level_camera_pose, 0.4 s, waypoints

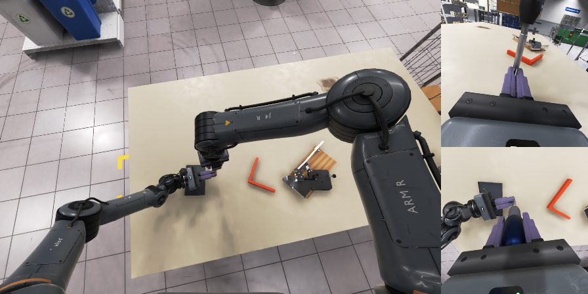R -23 673 193, 0 100 1, 97 -1 26, 35. L -32 836 191, 96 11 26, 26 0 -97, 6. Base. Head 0 69. Camera 890, 0 93 36, 100 0 0
R494668298500600501597499526035 L492709298596511526526500403006 B500500500 E500500

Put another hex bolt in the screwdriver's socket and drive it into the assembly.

R494668298500600501597499526000 L492709298596510526526500403017
